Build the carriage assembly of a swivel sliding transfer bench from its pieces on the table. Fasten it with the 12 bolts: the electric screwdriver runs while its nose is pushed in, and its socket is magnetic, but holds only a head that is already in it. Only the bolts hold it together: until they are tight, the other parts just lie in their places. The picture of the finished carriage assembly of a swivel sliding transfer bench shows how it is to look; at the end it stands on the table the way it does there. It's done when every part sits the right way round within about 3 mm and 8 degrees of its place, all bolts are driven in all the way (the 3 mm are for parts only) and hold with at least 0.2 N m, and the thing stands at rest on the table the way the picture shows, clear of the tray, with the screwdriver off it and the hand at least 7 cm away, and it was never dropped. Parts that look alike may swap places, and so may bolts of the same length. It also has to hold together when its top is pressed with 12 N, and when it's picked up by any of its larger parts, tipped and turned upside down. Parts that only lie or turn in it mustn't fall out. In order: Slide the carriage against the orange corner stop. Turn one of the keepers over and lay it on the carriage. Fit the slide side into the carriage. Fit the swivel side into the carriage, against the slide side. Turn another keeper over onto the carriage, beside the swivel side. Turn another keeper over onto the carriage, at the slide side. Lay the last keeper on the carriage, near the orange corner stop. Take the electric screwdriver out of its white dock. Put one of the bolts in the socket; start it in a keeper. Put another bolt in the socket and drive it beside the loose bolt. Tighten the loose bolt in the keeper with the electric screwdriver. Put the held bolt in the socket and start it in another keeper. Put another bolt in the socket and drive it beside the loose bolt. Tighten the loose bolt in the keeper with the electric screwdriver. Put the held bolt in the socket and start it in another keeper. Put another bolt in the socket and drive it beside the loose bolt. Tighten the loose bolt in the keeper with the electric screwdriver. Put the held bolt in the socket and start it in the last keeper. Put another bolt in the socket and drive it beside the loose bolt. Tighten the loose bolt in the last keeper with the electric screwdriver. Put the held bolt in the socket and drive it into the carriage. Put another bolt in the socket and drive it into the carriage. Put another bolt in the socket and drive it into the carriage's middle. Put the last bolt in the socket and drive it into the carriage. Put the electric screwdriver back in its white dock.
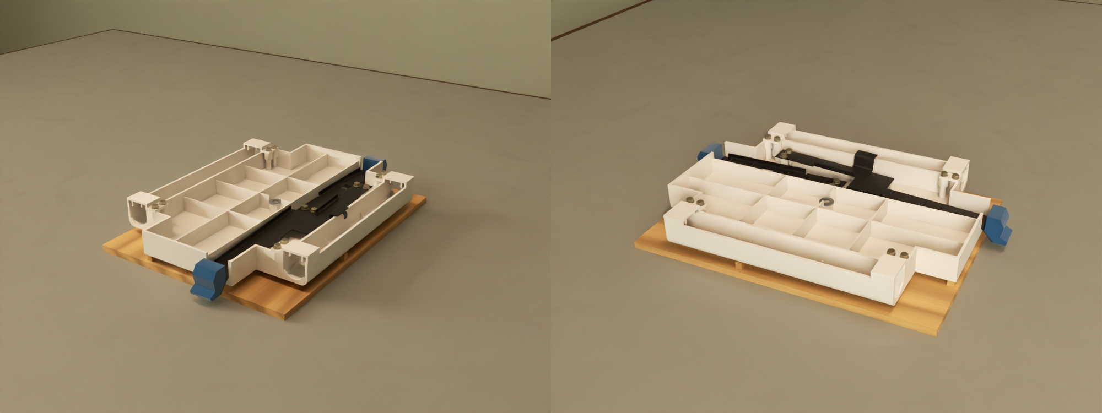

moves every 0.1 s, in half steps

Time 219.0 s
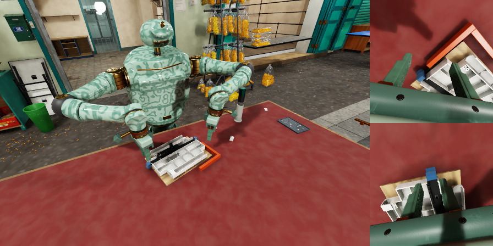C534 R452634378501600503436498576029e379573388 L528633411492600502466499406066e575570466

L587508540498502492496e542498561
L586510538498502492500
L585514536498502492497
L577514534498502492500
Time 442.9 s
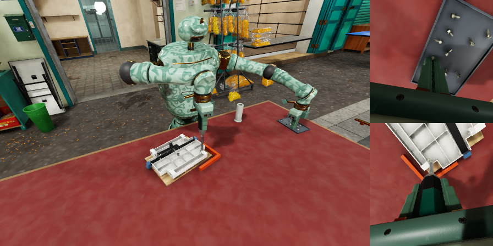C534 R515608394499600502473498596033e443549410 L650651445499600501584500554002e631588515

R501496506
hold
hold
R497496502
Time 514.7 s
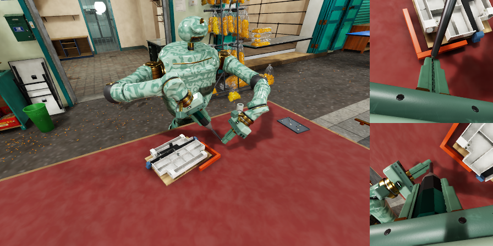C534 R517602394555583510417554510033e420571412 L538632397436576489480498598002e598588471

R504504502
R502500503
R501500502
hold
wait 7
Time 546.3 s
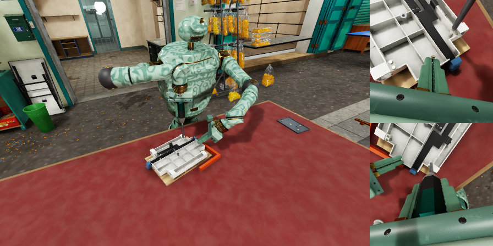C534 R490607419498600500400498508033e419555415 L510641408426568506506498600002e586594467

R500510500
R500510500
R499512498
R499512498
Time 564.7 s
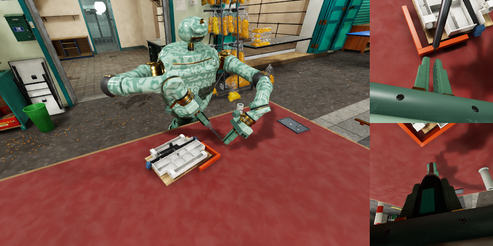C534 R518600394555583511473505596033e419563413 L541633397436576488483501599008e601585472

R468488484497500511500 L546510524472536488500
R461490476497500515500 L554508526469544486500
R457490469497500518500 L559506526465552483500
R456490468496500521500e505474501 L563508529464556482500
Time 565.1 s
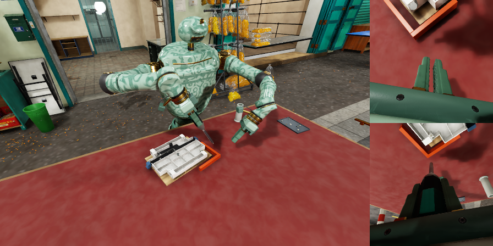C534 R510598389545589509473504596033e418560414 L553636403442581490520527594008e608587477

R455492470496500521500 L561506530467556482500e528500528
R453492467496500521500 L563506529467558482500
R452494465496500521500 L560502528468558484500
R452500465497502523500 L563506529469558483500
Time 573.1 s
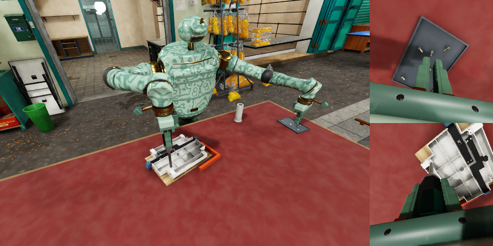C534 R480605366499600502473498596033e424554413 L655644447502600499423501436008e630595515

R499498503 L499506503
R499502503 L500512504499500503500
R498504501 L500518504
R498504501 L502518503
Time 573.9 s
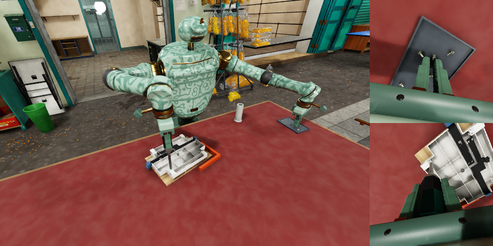C534 R480607366499600502473498596033e424555412 L656650448500600499423500437008e629597515

L500500500500500500500
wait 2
R498496501
hold
L499498503
hold
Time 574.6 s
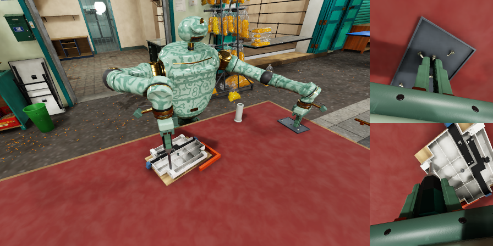C534 R480607366499600502473498596033e424555413 L656650448500600499423500437008e629598515

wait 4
R499498503 L498500501
L497500499
R498500501 L497502499
R498500501 L498502501
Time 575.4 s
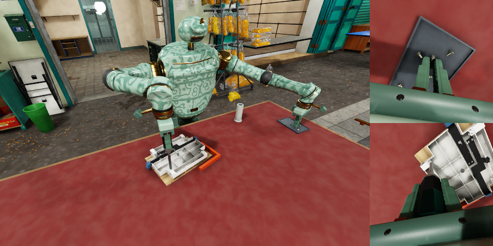C534 R480607366499600502473498596033e424556413 L656650448500600499423500437008e629598515

R499500503
R498500504 L498500501500500500503
L498500501500500500503
R497498499 L498500501500500500489
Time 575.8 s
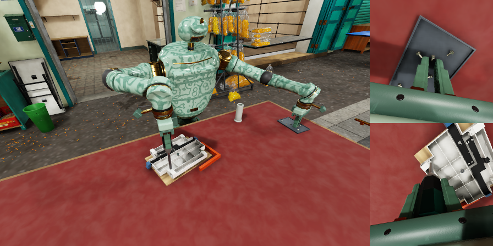C534 R479607367499600501473499596033e423556413 L655650448500600499423500437000e629598515

R499498498
R501500497
R502500499 L501500502
R503500501
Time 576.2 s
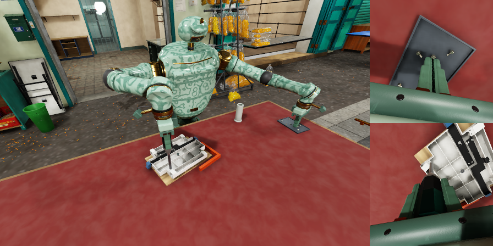C534 R479607366499600502473498596033e424556412 L655650448500600499423500437002e629598515

hold
R502500503
hold
R499500503
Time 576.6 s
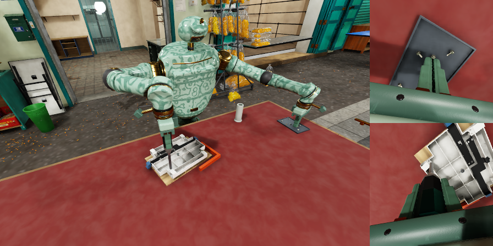C534 R480607367499600501473498596033e424556412 L655650448500600499423500437002e629598515

R497500502
hold
R497500499
hold
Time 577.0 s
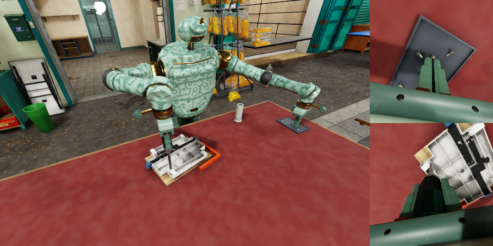C534 R479607367499600502473498596033e423556413 L656650448500600499423500437002e629598515

hold
R500500500
hold
hold
R500500500
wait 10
R498498501
R498496501
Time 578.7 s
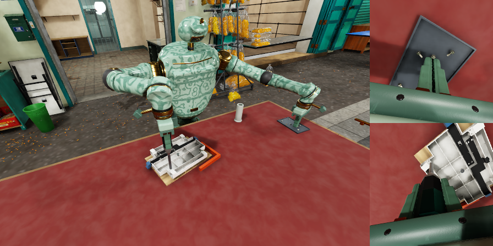C534 R479607367499600502473498596033e424556413 L656650448500600499423500437002e629598515

R500494500
hold
hold
hold
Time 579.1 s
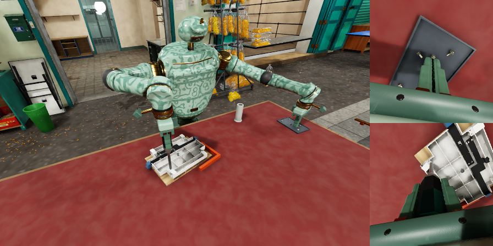C534 R479607366499600502473498596033e424556413 L655650448500600499423500437002e629598515

hold
hold
hold
hold
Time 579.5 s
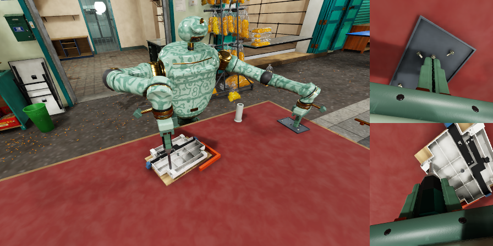C534 R479607366499600502473498596033e424556413 L655650448500600499423500437002e629598515

hold
hold
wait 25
R502498499
R502500499
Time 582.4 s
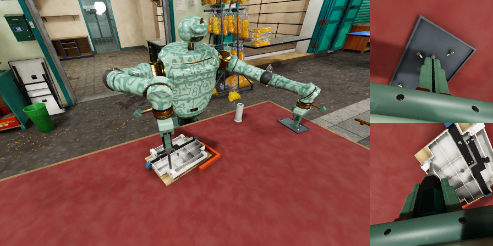C534 R480607366499600502473498596033e424556412 L655650448500600499423500437002e629598515

hold
R500498500
hold
hold
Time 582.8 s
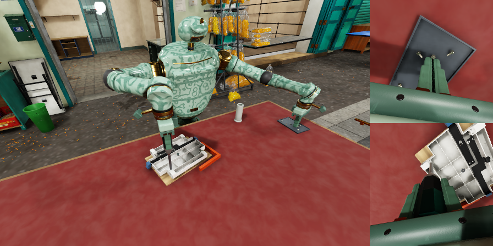C534 R480607366499600502473498596033e424556412 L655650448500600499423500437002e629598515

R500498500
R503498501
hold
R502500503
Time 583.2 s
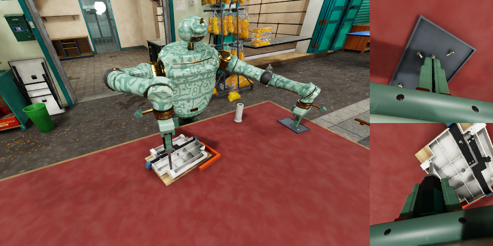C534 R480607366499600502473498596033e425556412 L655650448500600499423500437002e629598515

R500500504
hold
R497500502
hold
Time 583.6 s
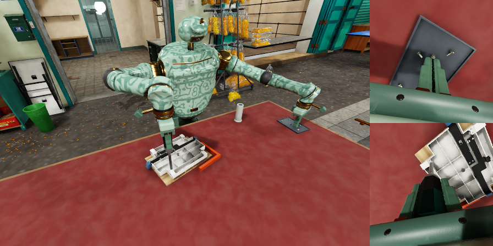C534 R480607366499600501473499596033e424556412 L655650448500600499423500437002e629598515

R496500500
R497500499
R499500498
hold
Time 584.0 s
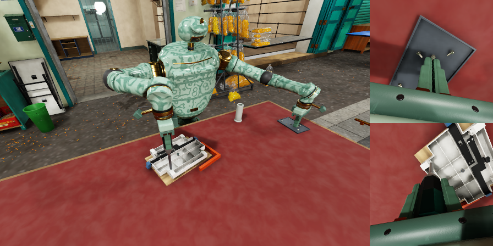C534 R480608366499600502473498596033e424556412 L655650448500600499423500437002e629598515

hold
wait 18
R500502500
R498504501 L498498501
R498506501 L497492499
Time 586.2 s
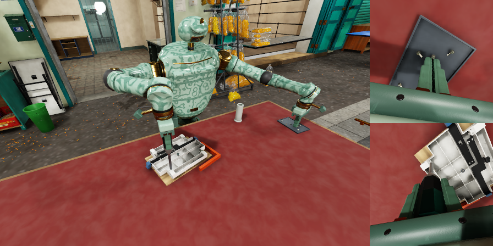C534 R480608366499600502473498596033e424556412 L655650448500600499423500437002e629598515

R499508498 L499476498
L494464497498494501500
L476464491499480503500
L454468485501466506500
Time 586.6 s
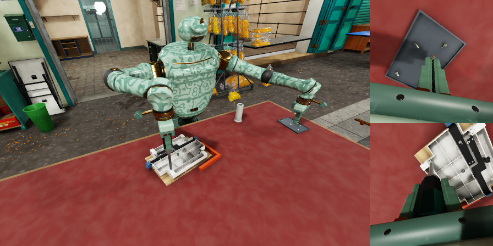C534 R480608366499600502473498596033e424556412 L652644447499600499430498429002e630595515

L431478477502450511500
L417486472501436513500
L413490469504432514500
L410488469505430516500
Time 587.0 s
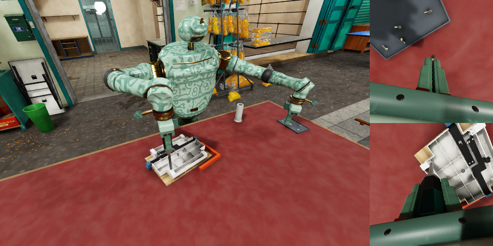C534 R480608366499600502473498596033e424556412 L634640440490600498471495404002e629594513

L410490469506430515500
L409492470509430516500
L407492471512432516500
L407488471512432516500
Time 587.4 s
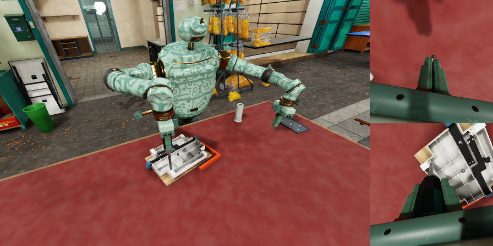C534 R480608366499600502473498596033e424556412 L614639434480598497524502403002e628592508

L409486470512432516500
L411486470514432517500
L411488470517434518500
L410488469519434517500
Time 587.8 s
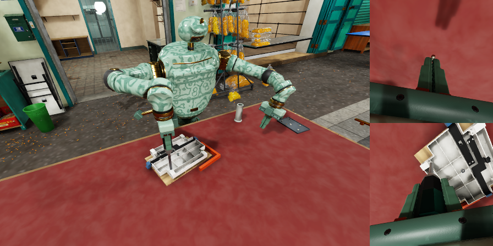C534 R480608366499600502473498596033e424556412 L594636427470595496568518429002e626591502

L409488467521434516500
L409488467522436518500
L409490467522436518500
L409492470524436518500
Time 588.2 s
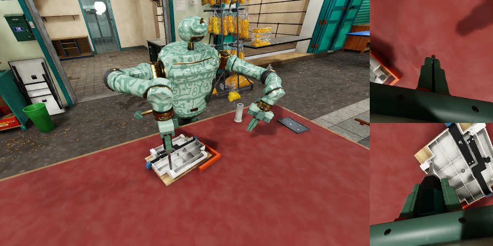C534 R480608366499600502473498596033e424556412 L574634420460592495589537473002e621589492

L411492473526438517500
L411490473529436518500
L415490473529438518500
L415488473529440518500
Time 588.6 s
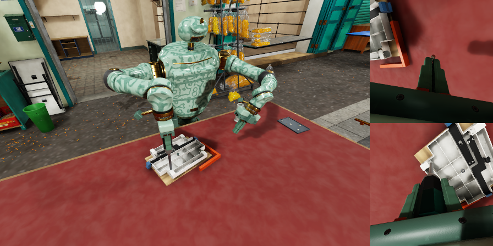C534 R480608366499600502473498596033e424556412 L554632414451587493583549526002e614588484

L412488472532440519500
L411488473533440520500
L412488472534442519500
L416488470536444518500
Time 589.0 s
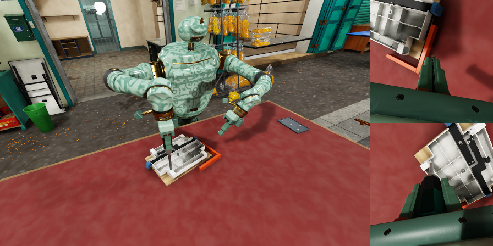C534 R480608366499600502473498596033e424556412 L534629408441581492554546571002e605586475

L415490468537444520500
L415488468537444520500
L418488473539446519500
L418490473541448520500
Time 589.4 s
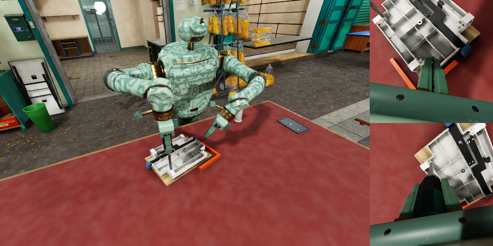C534 R480608366499600502473498596033e424556412 L518627402435575490518529594002e594584468

L416492470541450520500
L419496468538454517500
L438514476526468513500
L457534485514480508500
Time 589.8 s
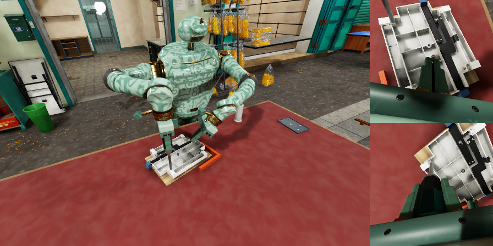C534 R480608366499600502473498596033e424556412 L501628396429569488485501599002e580585462

L472548491507490505500
L479554496
L486548496e479520500
L492536498
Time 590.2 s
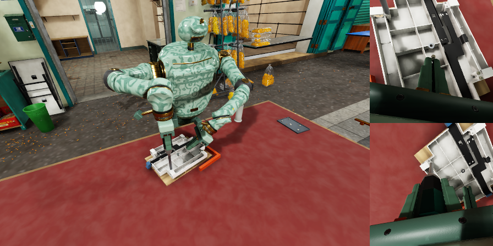C534 R480608366499600502473498596033e424556412 L495639394428568487480497598002e574591462

L498522497
L501516497
L501512497
L502510499499500498500
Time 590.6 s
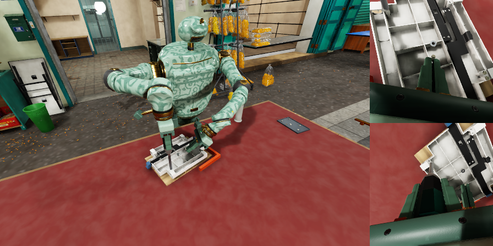C534 R480608366499600502473498596033e424556412 L495642394427568487480497598002e572592462

hold
hold
hold
hold
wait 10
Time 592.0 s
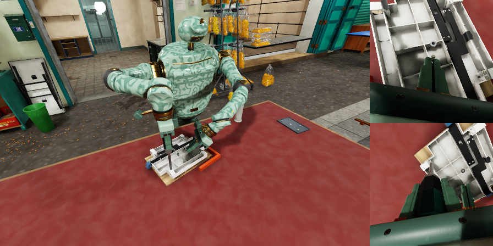C534 R480608366499600502473498596033e424556412 L495642394427568487480498598002e572593462

hold
hold
hold
hold
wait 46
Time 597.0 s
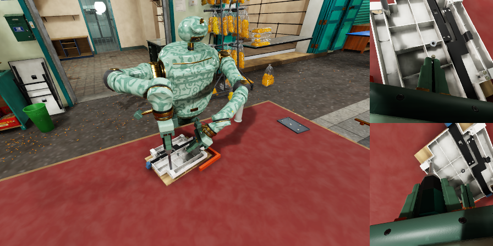C534 R480608366499600502473498596033e424556412 L495642394427568487480498598002e572593462

hold
hold
hold
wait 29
R499504498
